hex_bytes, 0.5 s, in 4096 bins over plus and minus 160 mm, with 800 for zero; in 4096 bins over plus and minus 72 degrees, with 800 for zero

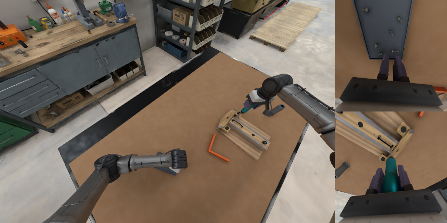R 463 527 344, 0 100 3, -100 0 0, 34. L 52 723 66, 0 100 0, 48 0 88, 14. Base. Head 0 60. Camera 765, 0 87 50, 100 0 0

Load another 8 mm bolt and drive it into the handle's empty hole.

7FC815884800800800FFF800800800800800800DA3800800800800800
